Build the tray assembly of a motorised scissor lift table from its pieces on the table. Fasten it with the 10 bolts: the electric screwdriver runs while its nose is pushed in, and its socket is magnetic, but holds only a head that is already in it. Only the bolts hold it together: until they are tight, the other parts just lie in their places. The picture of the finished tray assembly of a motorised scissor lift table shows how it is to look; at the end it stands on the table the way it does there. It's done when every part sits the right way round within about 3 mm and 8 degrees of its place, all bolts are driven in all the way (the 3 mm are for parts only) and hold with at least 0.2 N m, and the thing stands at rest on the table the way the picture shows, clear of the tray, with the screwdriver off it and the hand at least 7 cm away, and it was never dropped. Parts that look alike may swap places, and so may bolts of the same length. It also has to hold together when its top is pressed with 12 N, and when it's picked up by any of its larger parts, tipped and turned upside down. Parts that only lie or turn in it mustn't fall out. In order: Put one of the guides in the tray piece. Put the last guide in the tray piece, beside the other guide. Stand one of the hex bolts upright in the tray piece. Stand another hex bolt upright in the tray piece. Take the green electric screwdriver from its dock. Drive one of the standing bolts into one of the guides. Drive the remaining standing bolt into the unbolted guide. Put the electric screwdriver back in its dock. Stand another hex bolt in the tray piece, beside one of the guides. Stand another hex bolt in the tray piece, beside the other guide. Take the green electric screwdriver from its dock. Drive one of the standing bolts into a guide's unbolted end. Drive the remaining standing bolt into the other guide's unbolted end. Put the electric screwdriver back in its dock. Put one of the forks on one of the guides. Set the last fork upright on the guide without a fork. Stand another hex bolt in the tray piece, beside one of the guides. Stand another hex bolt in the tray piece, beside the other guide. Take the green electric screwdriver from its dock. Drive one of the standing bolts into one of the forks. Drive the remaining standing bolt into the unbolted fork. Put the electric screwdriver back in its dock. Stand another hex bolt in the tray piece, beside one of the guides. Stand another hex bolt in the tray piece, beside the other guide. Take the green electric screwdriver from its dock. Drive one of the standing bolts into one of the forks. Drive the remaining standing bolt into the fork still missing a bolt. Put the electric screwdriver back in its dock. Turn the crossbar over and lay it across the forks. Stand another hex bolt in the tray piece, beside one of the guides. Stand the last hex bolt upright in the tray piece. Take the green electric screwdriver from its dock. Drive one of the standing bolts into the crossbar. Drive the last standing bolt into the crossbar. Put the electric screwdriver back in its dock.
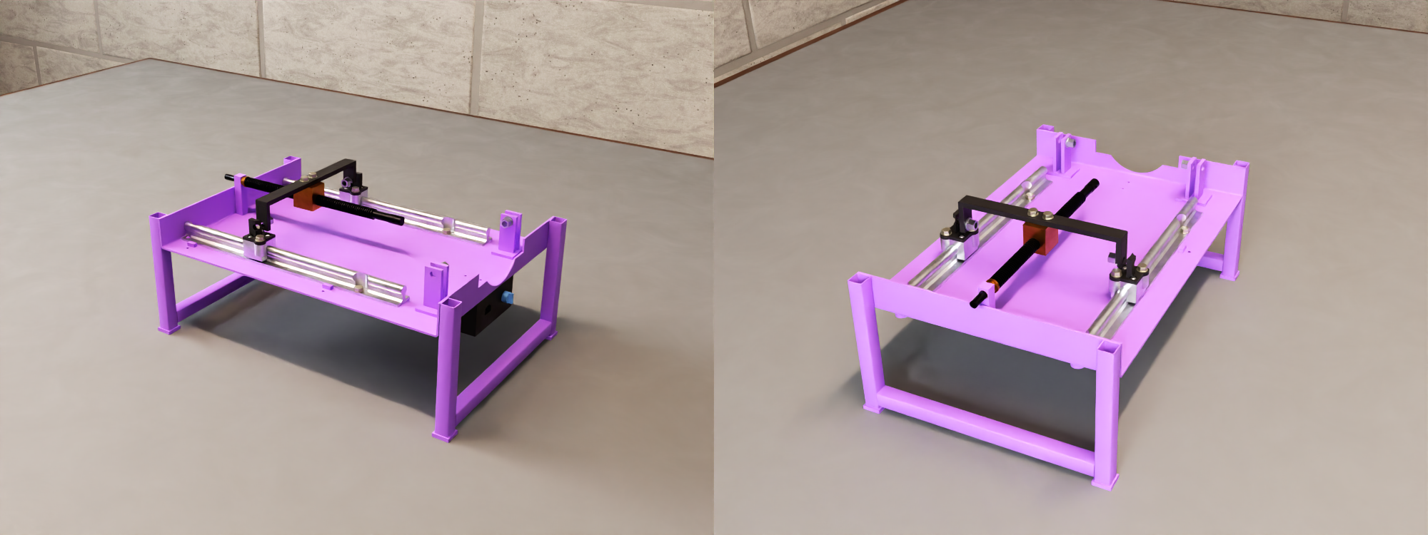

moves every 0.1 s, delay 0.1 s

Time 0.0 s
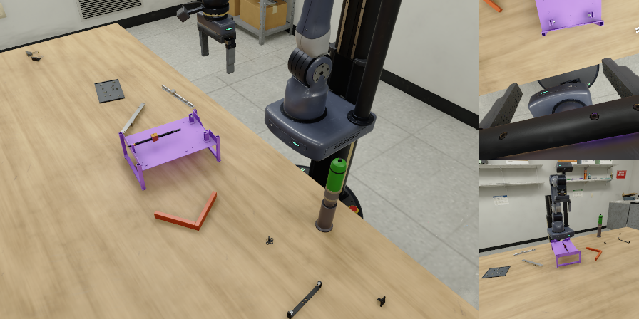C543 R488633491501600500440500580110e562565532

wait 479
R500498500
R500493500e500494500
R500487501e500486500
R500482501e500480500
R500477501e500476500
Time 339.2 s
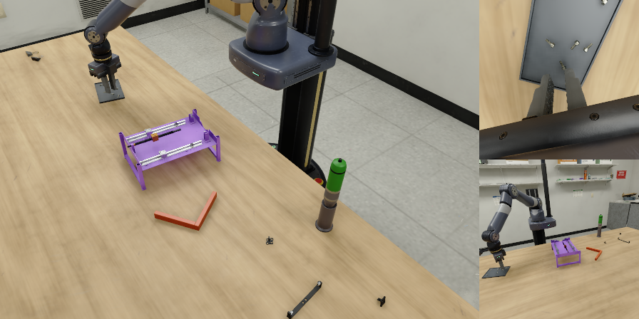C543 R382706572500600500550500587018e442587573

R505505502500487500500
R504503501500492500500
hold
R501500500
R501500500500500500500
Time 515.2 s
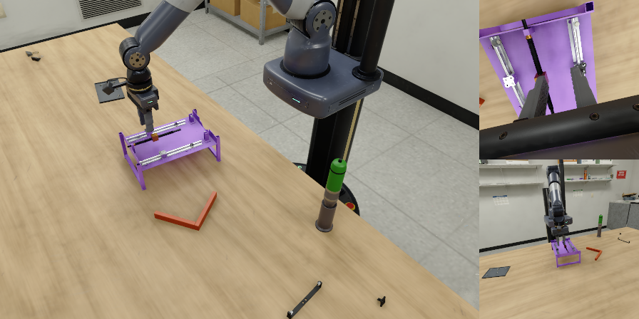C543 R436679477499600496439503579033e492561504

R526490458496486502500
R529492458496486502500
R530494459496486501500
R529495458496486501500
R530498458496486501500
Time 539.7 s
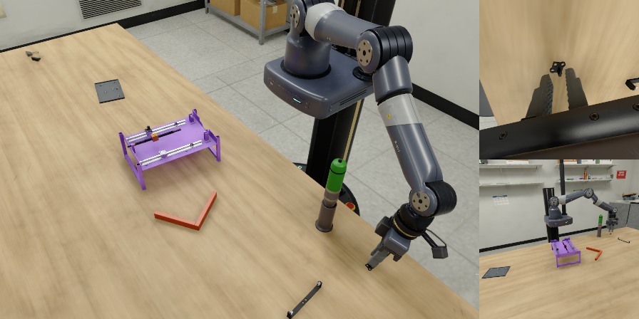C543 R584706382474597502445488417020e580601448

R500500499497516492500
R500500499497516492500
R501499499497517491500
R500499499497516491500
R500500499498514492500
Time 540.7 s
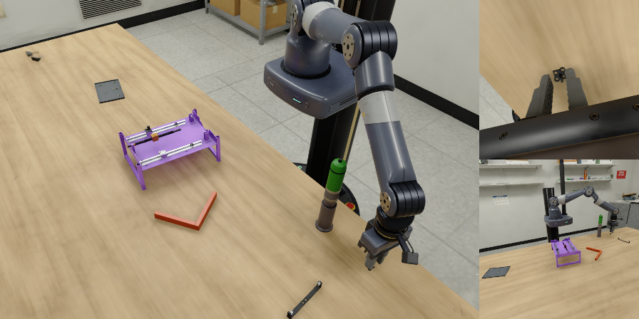C543 R584707380500600501412501453020e573597447

hold
hold
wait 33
R500500501
R500502501499500500494
R499505500
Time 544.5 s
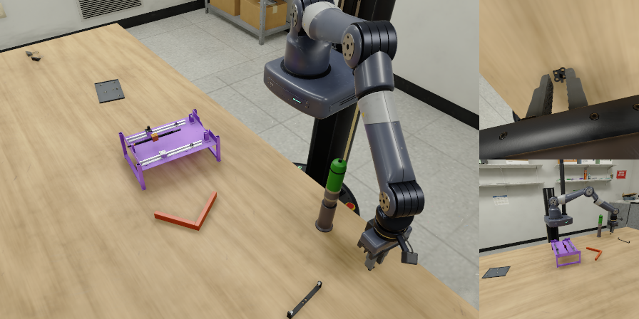C543 R584707380500600500412500453017e573597447

R499506500
R499506501
R500506501
R500504501
hold
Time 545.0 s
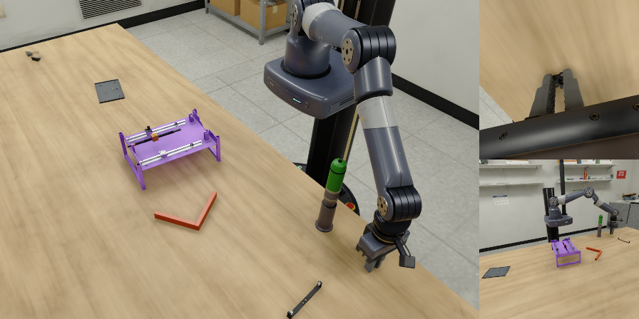C543 R584711380500600500412500453014e573600446

hold
R500499501499501500486
hold
R500499501500500500500
hold
hold
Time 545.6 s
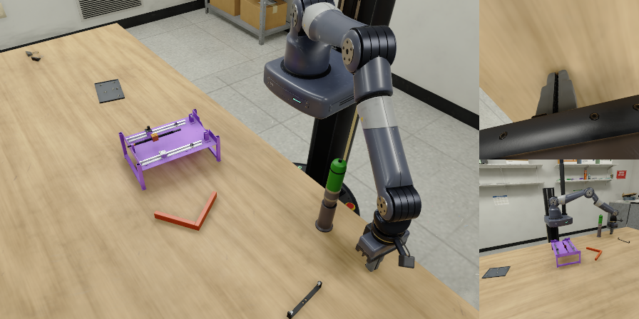C543 R584711380500600500412500453002e573600446

hold
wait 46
R500498501
R499495501
R499491502
R499485506
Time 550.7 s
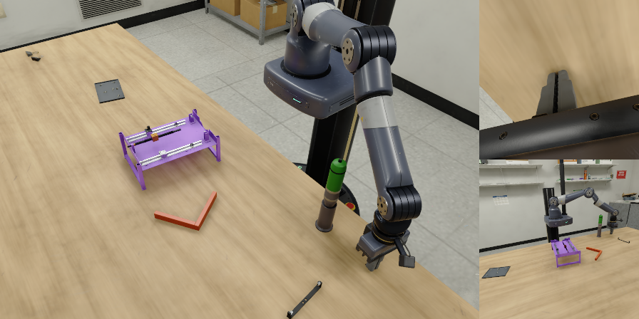C543 R584710380500600500412500453002e573598447

R499479511
R498472518
R496467525
R496464529
R497463531
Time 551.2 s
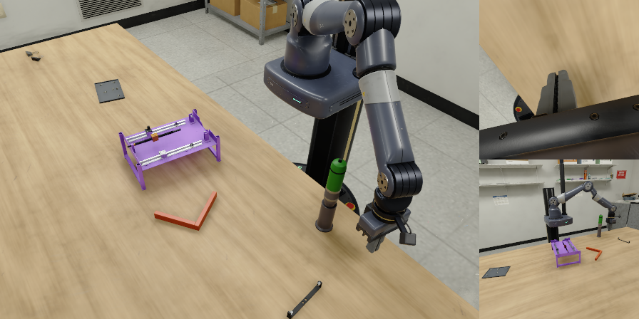C543 R583696389500600499412500453002e572578453

R497461532
R497461531
R497461531
R498463530
R499467527
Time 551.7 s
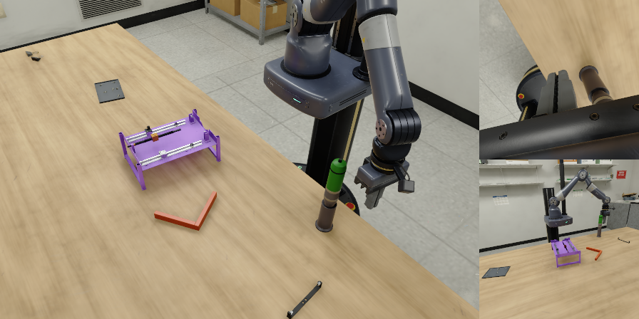C543 R581675406500600499412500453002e570555468

R498472523
R497480517
R498489510
R499496505
hold
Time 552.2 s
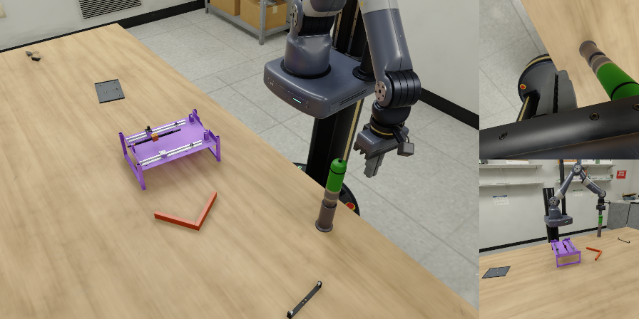C543 R581664415500600500412500453002e569547476

hold
hold
hold
B500496500
B500485500
R499498502 B500471500
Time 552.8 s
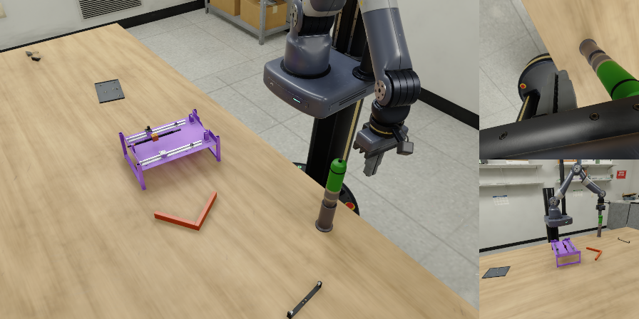C543 R580664416500600500412500453002e567547478

B500458500
B500448500
B500443500
B500441500
B500443500
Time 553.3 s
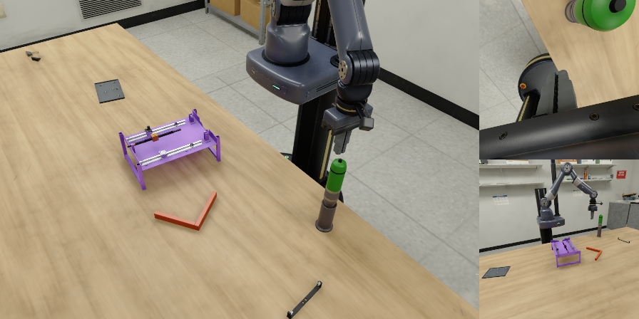C543 R562664440500600500412500453002e550547501

B500450500
B500458500
R500500500 B500470500
B500485500
hold
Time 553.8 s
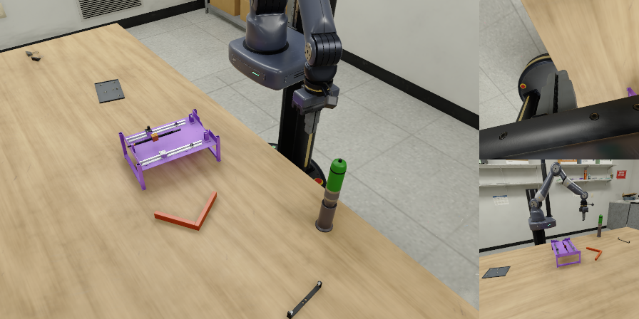C543 R550664456500600499412500453002e539547516

hold
hold
hold
hold
hold
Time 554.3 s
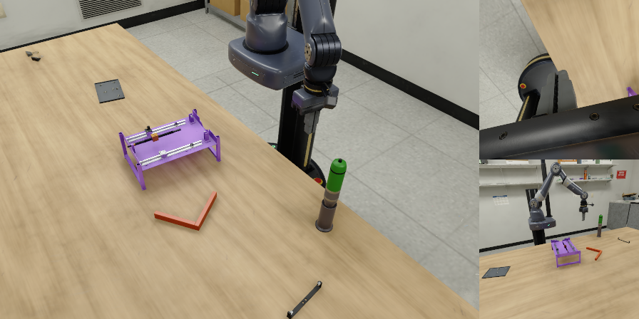C543 R550664455500600500412500453002e539547516

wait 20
R499500501
R496500501500498500500
R491501501500496500500
R483503502500492500500
R475504503500488500500
R468505503500486500500
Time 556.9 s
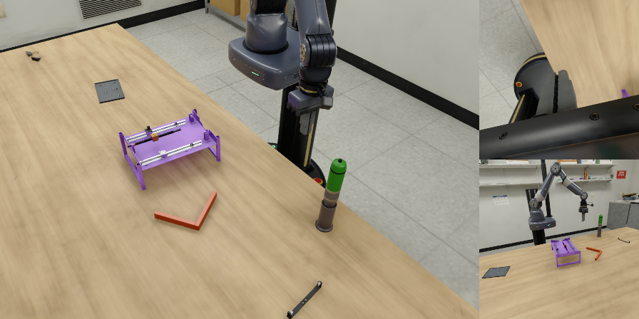C543 R545665455500600500416500445002e535547516

R463505504500484500500
R460506504500483500500
R460507504500482501500
R461508505500482501500
R462508504500482500500
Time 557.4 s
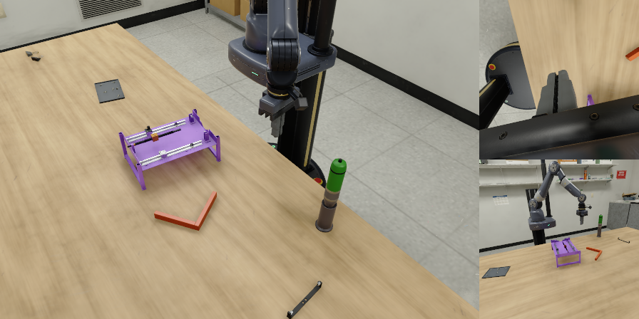C543 R525669457500600500438500422002e525548515

R462508504500482500500
R461507504499482501500
R461507504499482501500
R461507504500482501500
R462506504500482501500
